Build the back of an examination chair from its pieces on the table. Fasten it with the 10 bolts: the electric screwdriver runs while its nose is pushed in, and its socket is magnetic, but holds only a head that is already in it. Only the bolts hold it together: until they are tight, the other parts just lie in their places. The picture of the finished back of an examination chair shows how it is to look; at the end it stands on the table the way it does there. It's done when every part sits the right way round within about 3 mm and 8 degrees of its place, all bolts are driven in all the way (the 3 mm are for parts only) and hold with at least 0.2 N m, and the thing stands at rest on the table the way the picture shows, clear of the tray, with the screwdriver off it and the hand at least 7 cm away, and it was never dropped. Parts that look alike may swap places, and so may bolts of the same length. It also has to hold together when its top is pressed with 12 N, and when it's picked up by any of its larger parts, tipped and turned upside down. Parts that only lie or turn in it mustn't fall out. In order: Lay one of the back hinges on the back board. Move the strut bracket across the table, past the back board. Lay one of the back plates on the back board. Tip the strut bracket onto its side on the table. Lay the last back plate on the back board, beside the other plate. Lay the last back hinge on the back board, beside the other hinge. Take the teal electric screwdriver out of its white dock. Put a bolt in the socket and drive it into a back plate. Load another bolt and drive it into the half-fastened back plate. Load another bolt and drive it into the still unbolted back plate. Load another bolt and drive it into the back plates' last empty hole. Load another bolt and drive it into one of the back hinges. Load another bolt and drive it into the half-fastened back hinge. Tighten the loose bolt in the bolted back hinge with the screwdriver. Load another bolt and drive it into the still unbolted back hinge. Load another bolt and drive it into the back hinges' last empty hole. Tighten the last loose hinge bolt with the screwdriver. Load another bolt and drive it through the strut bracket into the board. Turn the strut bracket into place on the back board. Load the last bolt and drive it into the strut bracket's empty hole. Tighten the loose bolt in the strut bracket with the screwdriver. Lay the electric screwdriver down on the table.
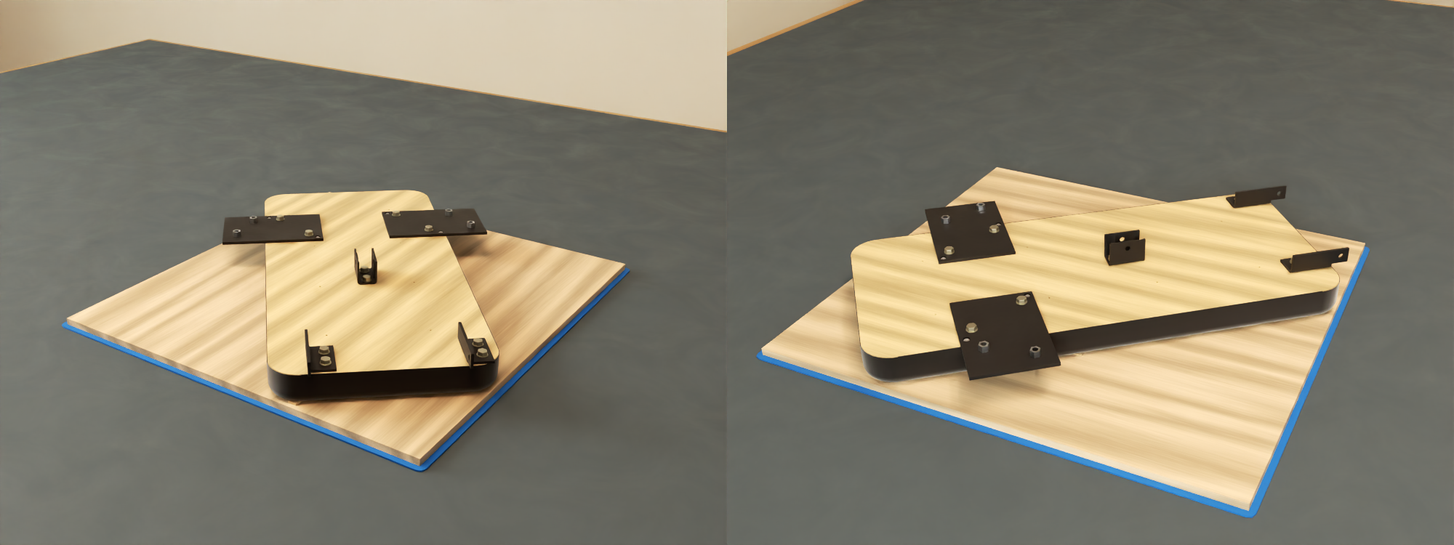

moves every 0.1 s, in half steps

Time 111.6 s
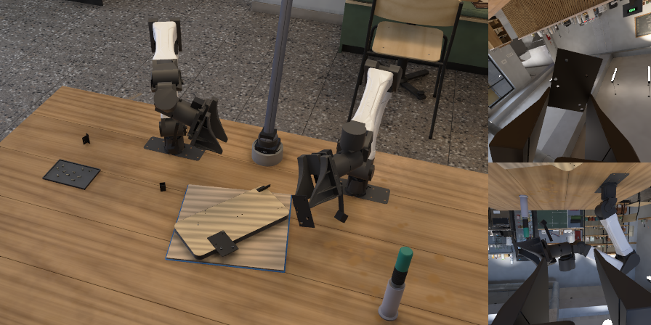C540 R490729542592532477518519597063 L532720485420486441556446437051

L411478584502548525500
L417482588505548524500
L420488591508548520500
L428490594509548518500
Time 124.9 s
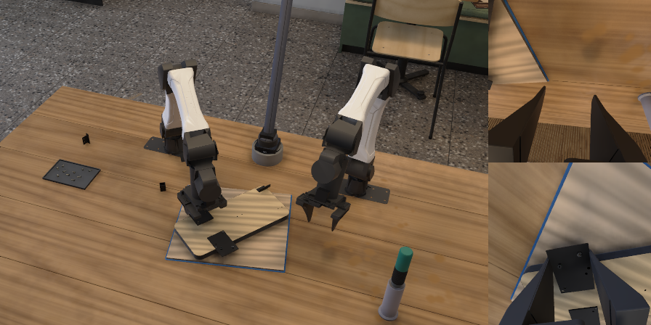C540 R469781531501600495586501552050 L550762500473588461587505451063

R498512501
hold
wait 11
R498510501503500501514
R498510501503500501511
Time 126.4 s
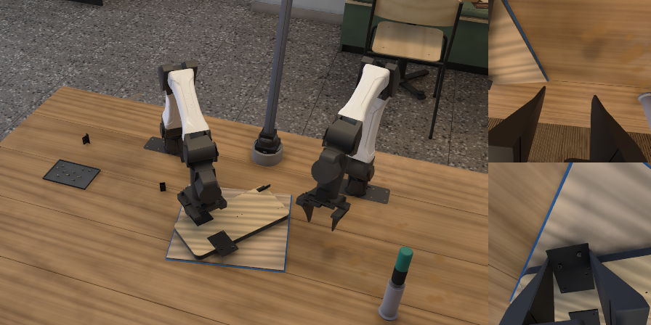C540 R469782531501600496586501552052 L550762500473588461587505451063

hold
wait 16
R498502501
R498476496500500500500
R496452491495500498500
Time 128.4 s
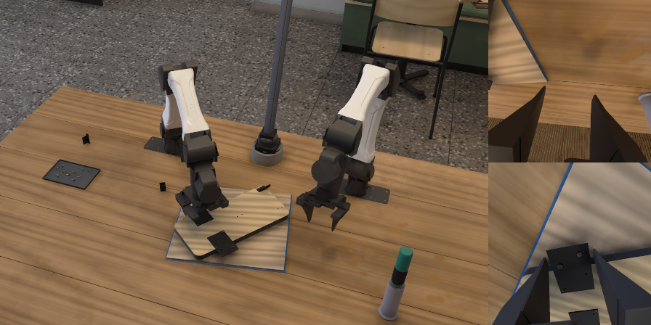C540 R469781532501600497586501552061 L550762500473588461587505451063

R490446487493504499500
R478454489493512499460
R451468490496524500460
R423480490497538499460
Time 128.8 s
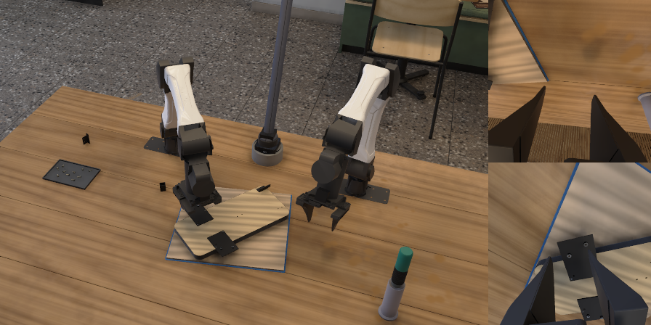C540 R464775530501600496589501545038 L550762500473588461587505451063

R399486490498548501477
R387488494496554502500
R382488503496558502500
R382488513498560501500
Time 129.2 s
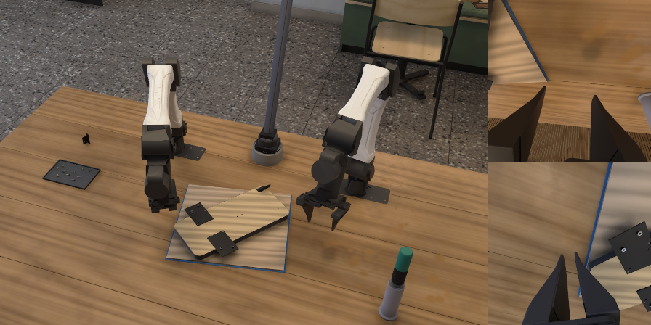C540 R443774528499600494599502512015 L550762500473588461587505451063

R384492528500560500500
R386492538498560501500
R391490545498560501500
R394490547498560501500
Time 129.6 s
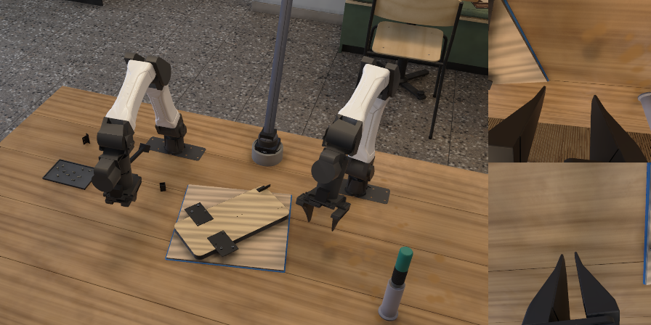C540 R420774534497600495596502471015 L550762500473588461587505451063

R397490555498558501500
R401492564498560501500
R408492570498560501500
R414492574498560501500
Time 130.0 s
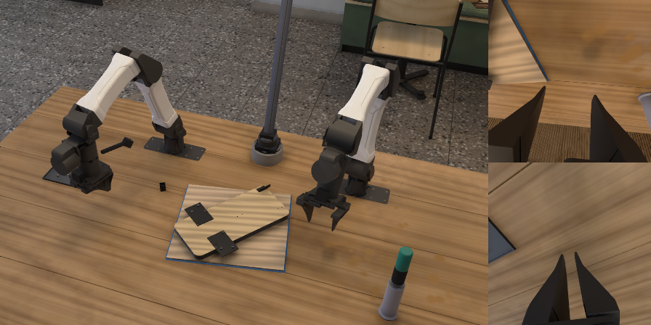C540 R400773545495600497577502436015 L550762500473588461587505451063

R420492578499560503500
R426494582499560503500
R432492588498560501500
R435492595497560503500
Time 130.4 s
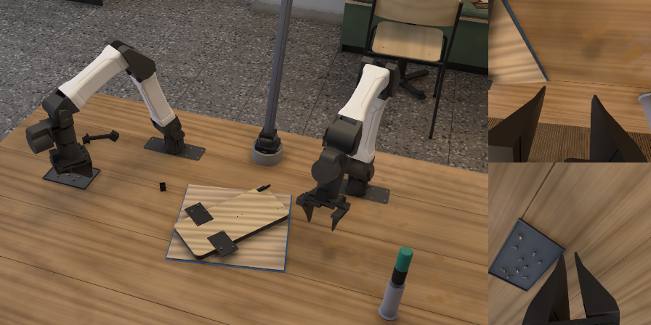C540 R384773561494600498546501411015 L550762500473588461587505451063

R444492601497558503500
R450492605499560503500
R458492604499560503500
R468492606499560503500
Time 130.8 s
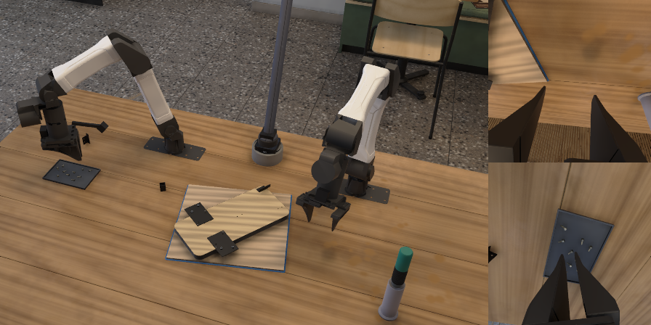C540 R373772581493600500508501400015 L550762500473588461587505451063

R475492609499560503500
R482492609499560503500
R491492610499558503500
R499490608499556503500
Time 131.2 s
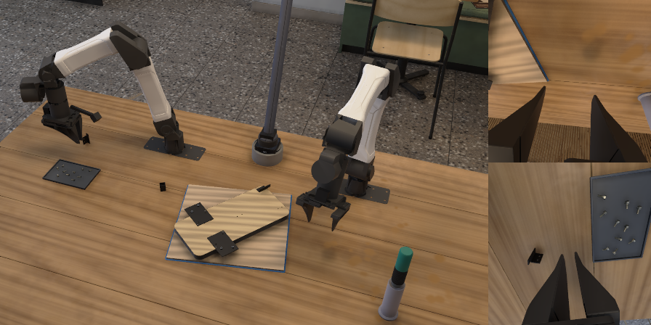C540 R369771602493600503468500405015 L550762500473588461587505451063

R505492597501552502500
R512494577501542502500
R514496550501528502500
R509494529501516502500
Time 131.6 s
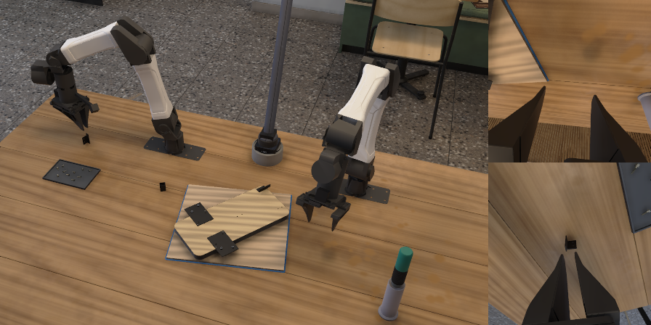C540 R369771618493600504443500418015 L550762500473588461587505451063

hold
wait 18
R501498502
R501504502500500500500
R503516501499498498500
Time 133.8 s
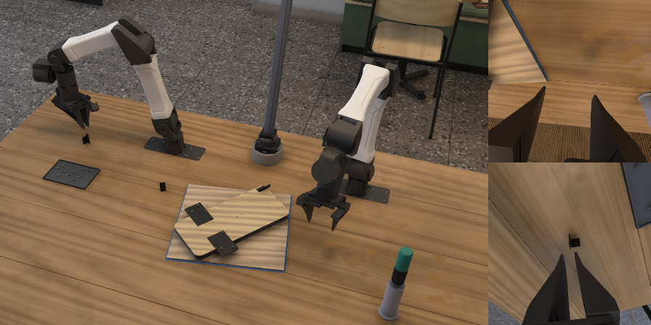C540 R369771619493600504442500419015 L550762500473588461587505451063

R504530498498496496500
R506540498498496496500
R505542496497496497500
R503538497497496497500
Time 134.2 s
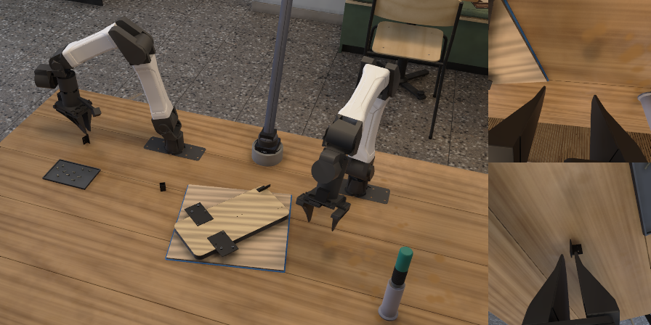C540 R370777619494600503443500418015 L550762500473588461587505451063

R500530496497496497500
R500522496
R502516495
hold
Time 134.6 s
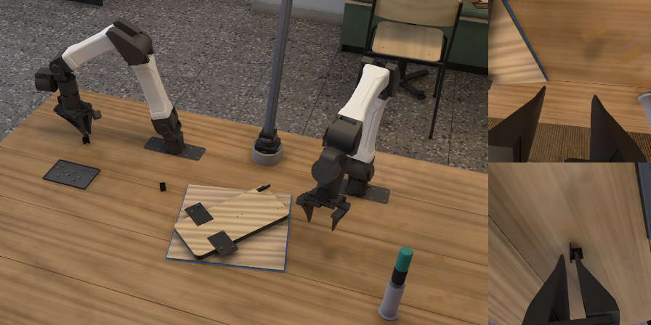C540 R370779619494600503444500417015 L550762500473588461587505451063

hold
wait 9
R500510496497498499485
hold
hold
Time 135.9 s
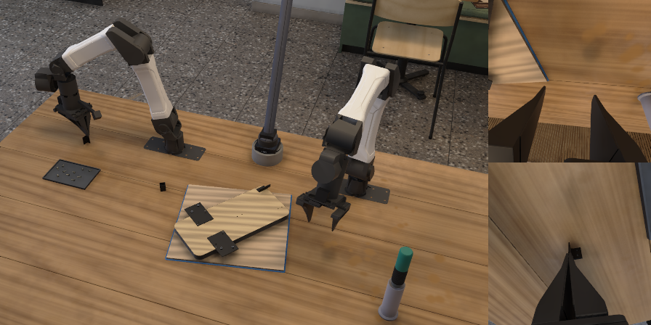C540 R370779619494600503444500417000 L550762500473588461587505451063

hold
hold
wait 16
L504498498501500497460
R500492494498498501500 L497498497500498500460
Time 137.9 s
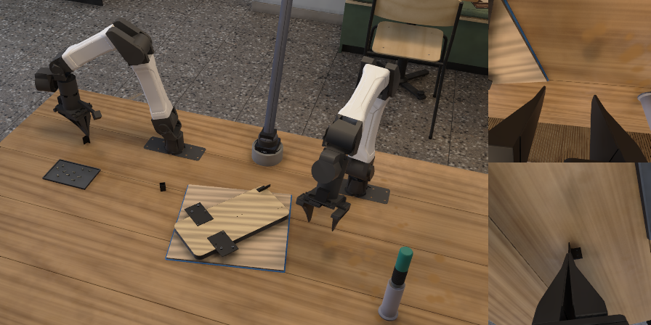C540 R370779619494600503444500417000 L550762500473588461587505451057

R497466493498500505500 L484494493500498504460
R491452482497500510500 L462490487500494515480
R478448468496500517500 L439484482502490525500
R471460445491500521500 L413474482506486536500
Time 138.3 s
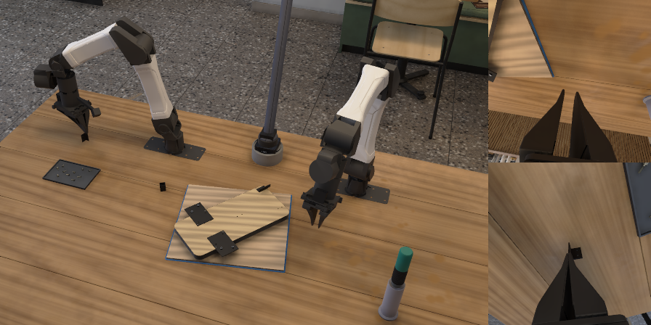C540 R369774616492600502444497417000 L545761499468586461588512454015

R468476422488500524500 L392466484509484544500
R465484404485498528500 L380458486511484549500
R470486395483498526500 L380454486516484550500
R478484392478496526500 L380450491520486550500
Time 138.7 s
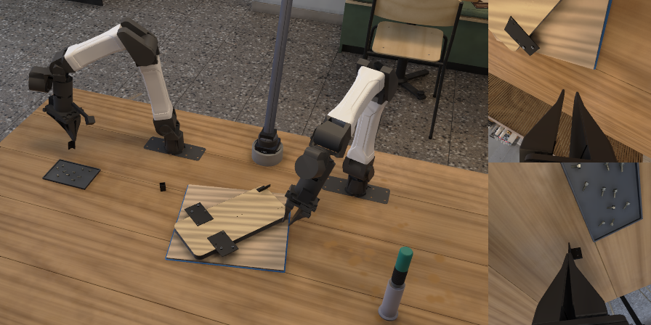C540 R363771599476597494447482417000 L524754497447577463584542467015

R485482389478496524500 L382448496524488548500
R495478387474494521500 L387446505528492547500
R503472384473494519500 L391446508530494546500
R512468385471492518500 L395444513533498543500
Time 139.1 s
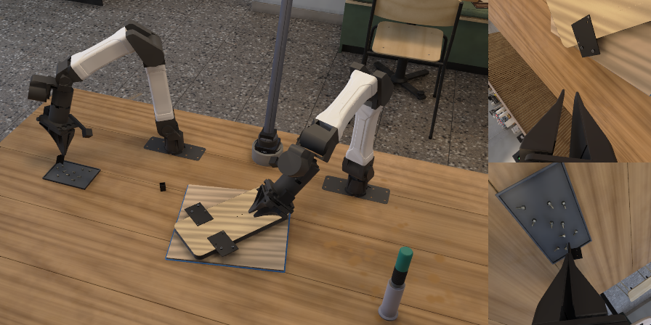C540 R361768578464591478453462420000 L503745498428563471568571484015

R518466385470492517500 L400442519534500540500
R528466389469490515500 L407438525537502539500
R537466390468490511500 L411438530538506536500
R547464392467488509500 L416438532540508534500
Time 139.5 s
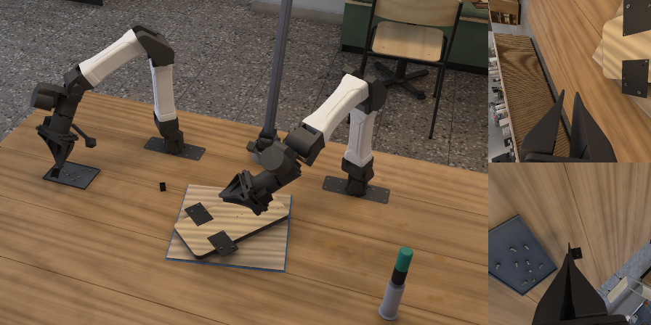C540 R366763556458581459462444427000 L485734502413548486548588504015

R552460395466486507500 L420438537541510531500
R561456400465484504500 L433446536538512525500
R568454403464482502500 L444456532532512519500
R577454413465482499500 L462470522522510512500
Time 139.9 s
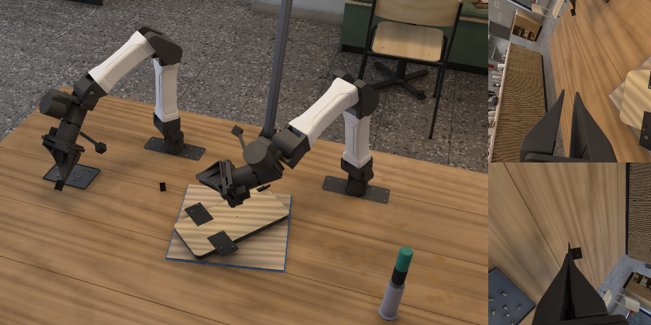C540 R377756536462569439469428438000 L472724509406534501533591525015

R583454419466482497500 L476480514514506507500
R590452424465480495500 L485490506507504506500
R597452430467478492500
R604452438468476491500
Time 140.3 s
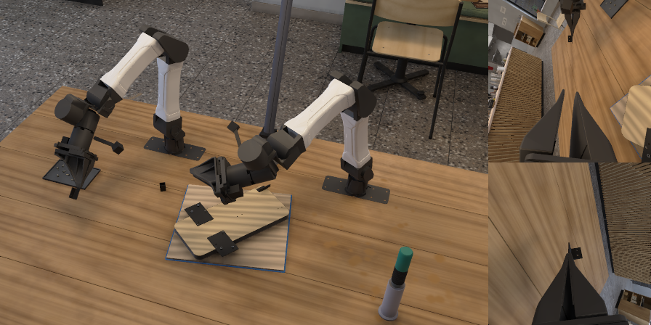C540 R394748521473556421473417451000 L470721511405531505531590530015

R606452446468474489500
R610450457469474487500
R612450467472472483500
R618450476472470483500
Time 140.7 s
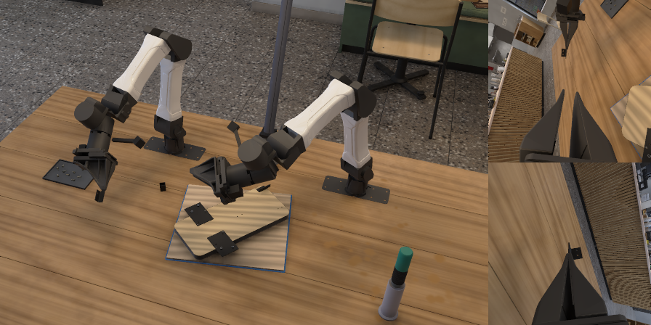C540 R414740512492542409472412462000 L470721511405531505531590530015

R621454483474470483500
R623456495475468482500
R623456504476468479500
R620458514480466478500
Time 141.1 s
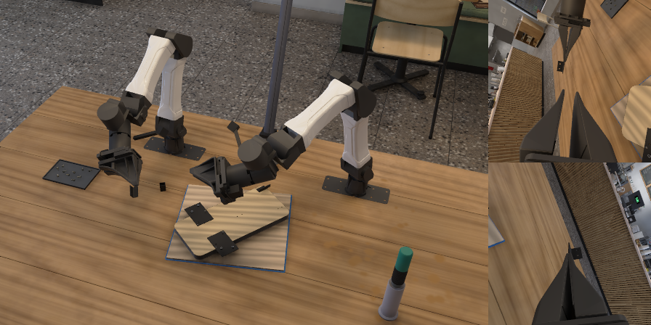C540 R437732510515527405467411470000 L470721511405531505531590530015

R617460522483466479500
R602462528484468481500
R587466529487472484500
R562476524491478489500
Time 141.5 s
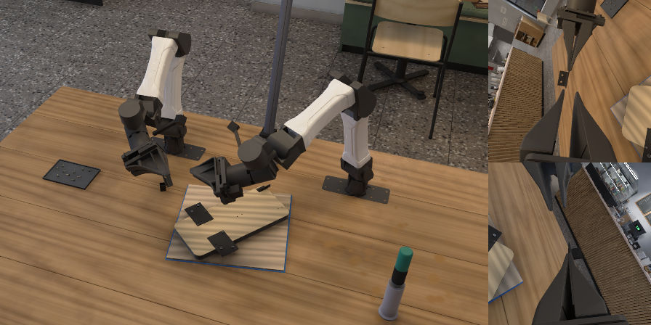C540 R457726513536515408461413470000 L470721511405531505531590530015

R538482519493486492500
R521490513
R513492510
hold
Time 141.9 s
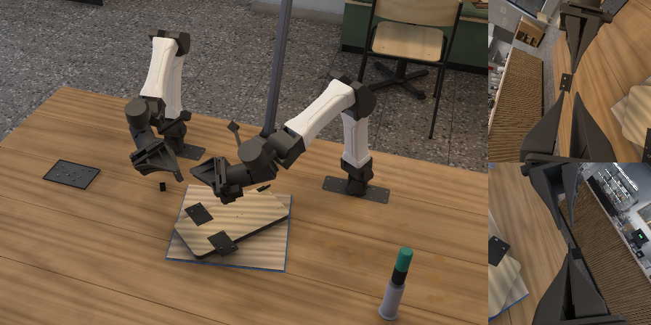C540 R461725515541512410460413470000 L470721511405531505531590530015

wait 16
L492498501
L490498502499502503500
L485500500499500503500
L477506496
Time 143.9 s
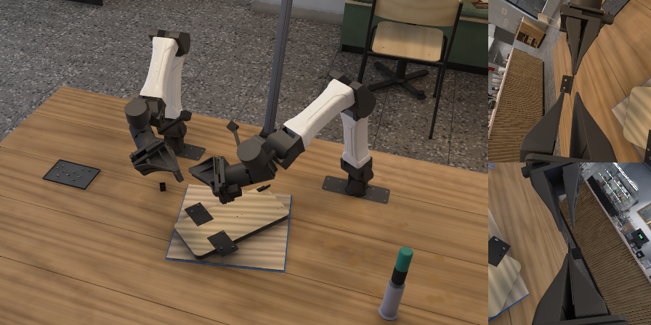C540 R461725515541512410460413470000 L469722511405530505530591529015

L470510495
L466512497501500502500
L468508496
L472506496
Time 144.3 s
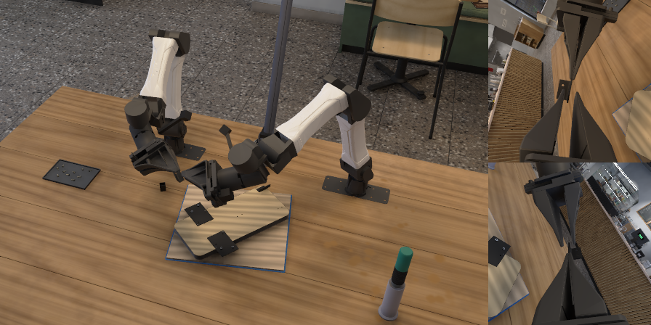C540 R461725515541512410460413470000 L464724511405530506530590530015

L479504496
L483502496
hold
hold
L491500495
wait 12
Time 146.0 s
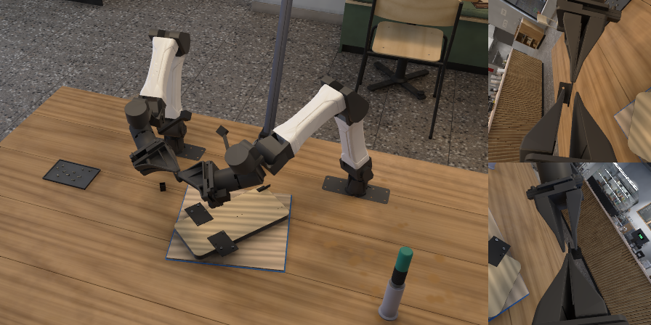C540 R461725515541512410460414470000 L463725511405530506530591529015

L491500495501498502485
hold
hold
R506494509497496499500
hold
hold
hold
R507494508
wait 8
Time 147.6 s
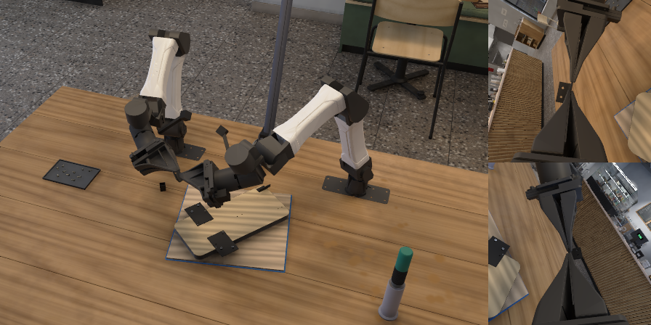C540 R461724515541512410460413470000 L463724511405530506530591530001

R507494508497496499515
hold
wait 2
R506496509
R501500508500498500500
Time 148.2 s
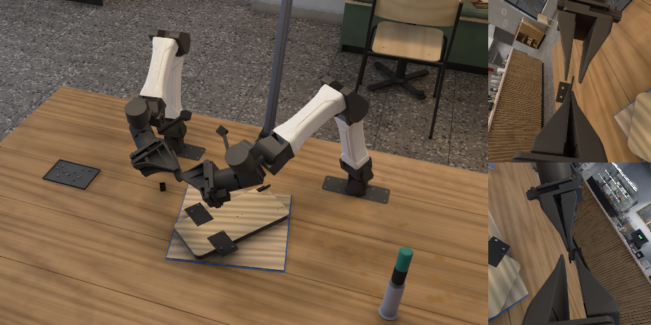C540 R461725515541512410460413470015 L463724511405530506530591530001

R497502519
R485500538501500502500
R472500542500502511500
R459504527499506520500
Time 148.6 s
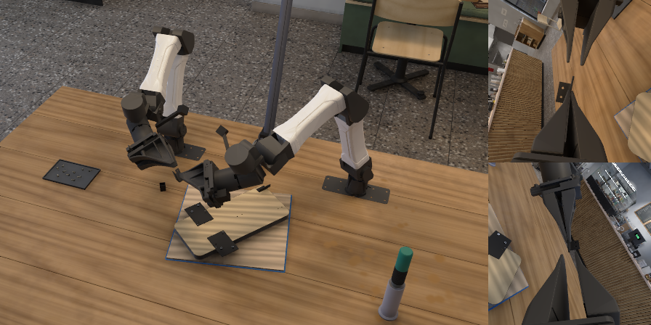C540 R456724520539513409464411472015 L463724511405530506530591530001

R444524506502512532497
R422544489505518543500
R406550482507520553507
R396556484508518557500
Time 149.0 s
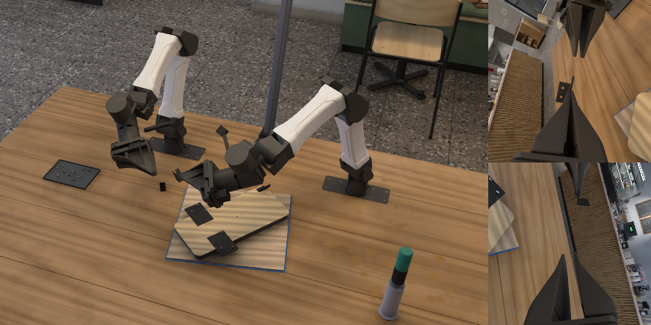C540 R441734519522526406489405471012 L463724511405530506530591530001

R394558494513514557500
R391562503517512558500
R393562513521510556500
R391562523524508555500
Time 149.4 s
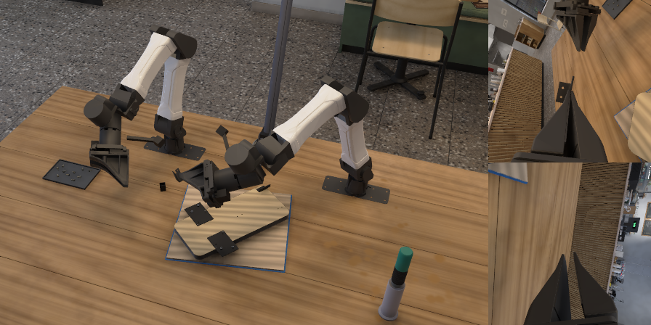C540 R421746520503541409524411461012 L463724511405530506530591530001

R393560533527504551500
R396556540530500548500
R400552552531496545500
R403548559535494544500
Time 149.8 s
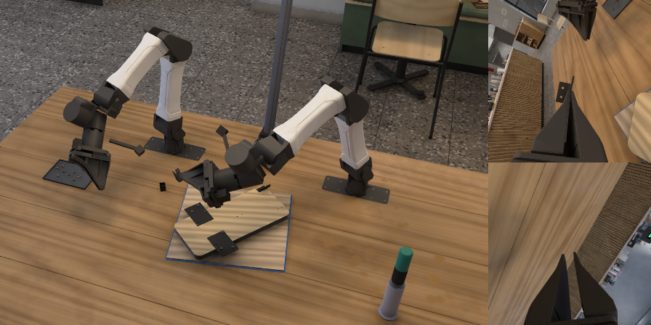C540 R402757529488557418551433446012 L463724511405530506530591530001

R405548569536492541500
R409546578537488537500
R414544587538486534500
R422540590540482529500
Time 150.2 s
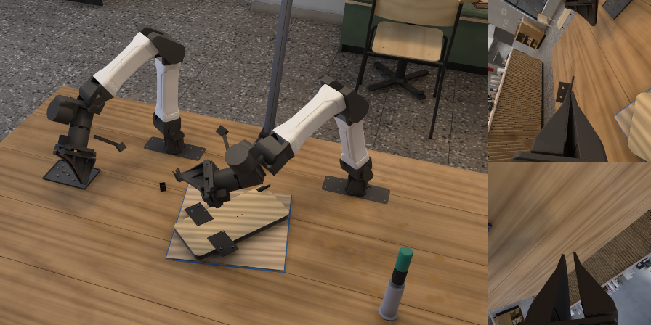C540 R385766544478570432570463439012 L463724511405530506530591530001

R432536593541480526500
R436534597540476523500
R443532599538474519500
R446528600536472515500
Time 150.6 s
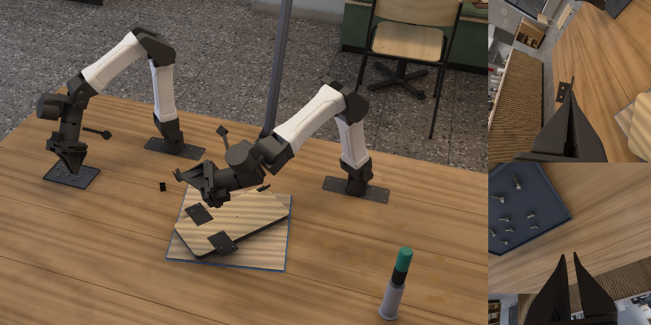C540 R373772563477582448584491447012 L463724511405530506530591530001

R454524594534472510500
R463518584529476508500
R474514564521482504500
R485508543513488501500
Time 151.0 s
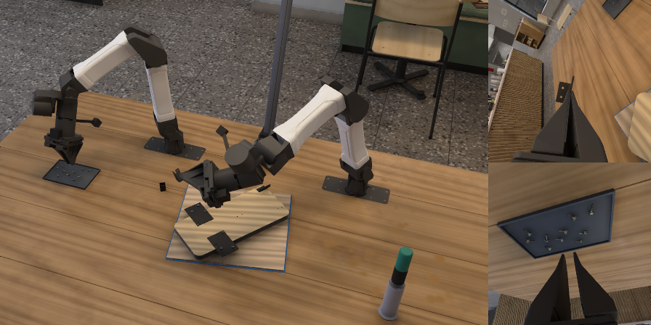C540 R367775577479589459592503460012 L463724511405530506530591530001

R492504523508494499500
hold
hold
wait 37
R496502506504502498497
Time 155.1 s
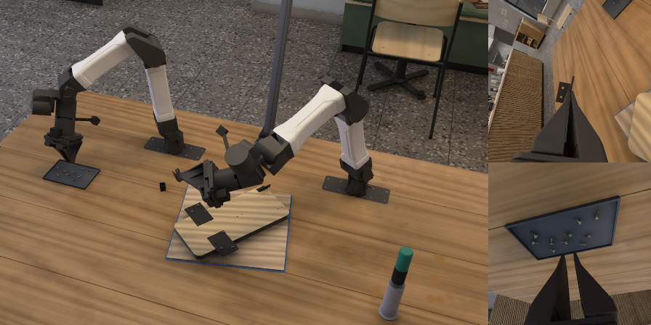C540 R366775579480589460592504462011 L463724511405530506530591530001

R498502505503504497500
R500500506502512495500
R505500507503528490500
R510502509504546483500
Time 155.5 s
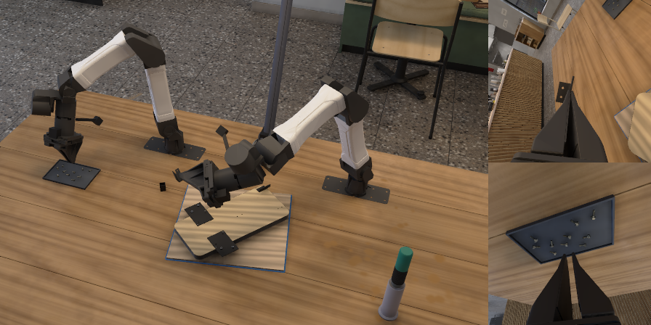C540 R367776579479591463587500451008 L463724511405530506530591530001

R515502511504566479500
R517500510505580474500
R515500505505586474500
R511502500505590476500
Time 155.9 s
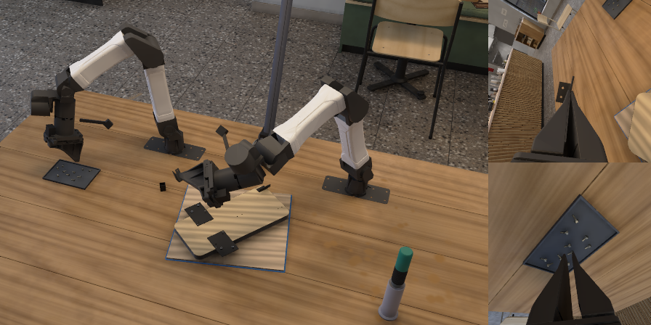C540 R370776581478595476548490413008 L463724511405530506530591530001

R506504498505592481500 L494502496498500501500
R501506497506592483500 L497502499497500499500
R495510498507592486500 L502500506490500496500
R488514498508592488500 L511504511484502492500
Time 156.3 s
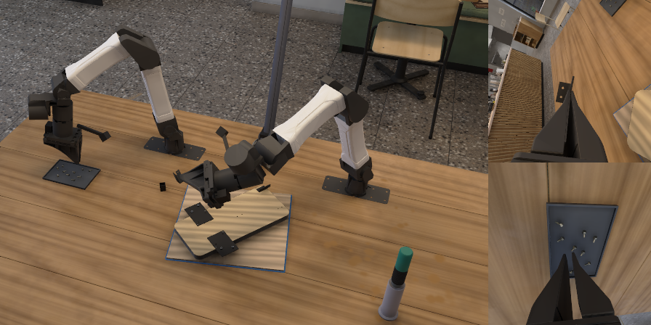C540 R370777580478597494485490402008 L463726511406532506533591527001

R482516499508590493500 L521522520475506482500
R476516499509588496500 L532536526467508472500
R477516501508576499500 L543550530464514465500
R480516504508560499500 L550560533463520461500
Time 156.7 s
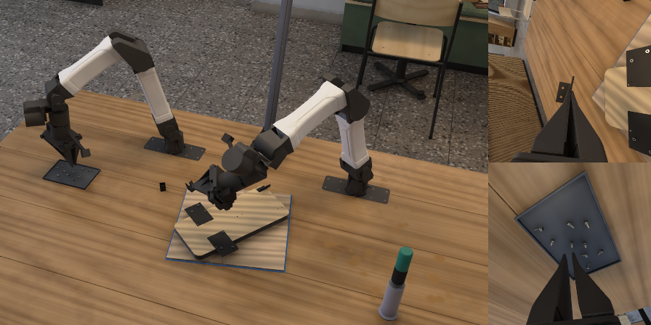C540 R366780580481598509434494425008 L470740516416554505554584507001

R486512503506538500500 L559578534467526455500
R492508501504520500500 L568590535471530451500
L582584536473538450500
R498502501 L590578535477544449500
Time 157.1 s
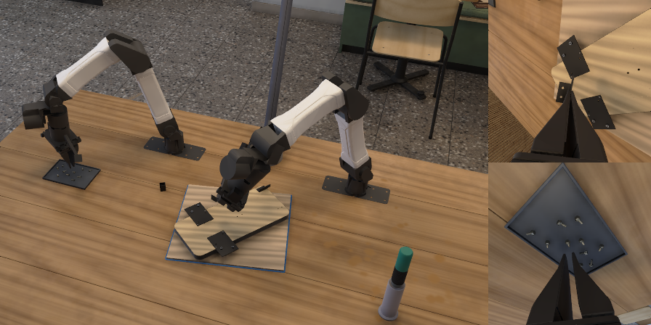C540 R365781580482598513425495434008 L485757523440580509577560478001

L600576535482548445500
L609574535487552443500
R498502501504502498500 L615562538494558444500
L611544535500562446500
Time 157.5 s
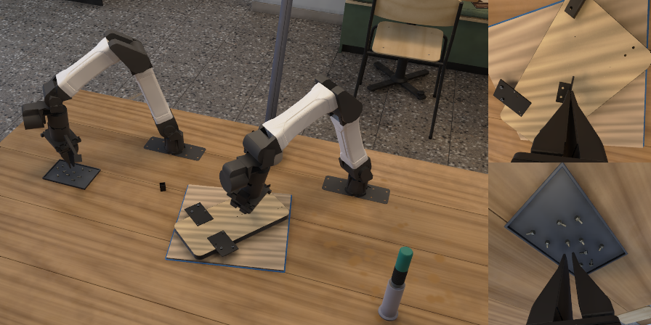C540 R365781580482598513425495434008 L507770531479596518579528445001

L608528527507564448500
L601516519510562451500
L577508510510550461500
L554506506510536472500
